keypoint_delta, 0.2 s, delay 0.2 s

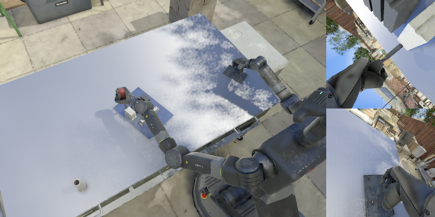R 544 1201 1004, -10 100 1, -31 -4 95, 5, tips 17 32 107, 18 62 108, 6 43 74, -10 40 66, -21 39 59. L -237 1087 689, -99 15 -1, -2 -21 -98, 0, tips 35 -62 103, 20 -35 71, 6 -34 71, -9 -30 67, -21 -29 65. Base. Camera 1244, 4 87 50, 100 -4 0

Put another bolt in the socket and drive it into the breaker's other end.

R500500500502500496499500504t500500500i500500500m500500500r500500500l500500500 L497499500501502500501502500t499497499i501492484m500489486r499490483l498488483 B500500500
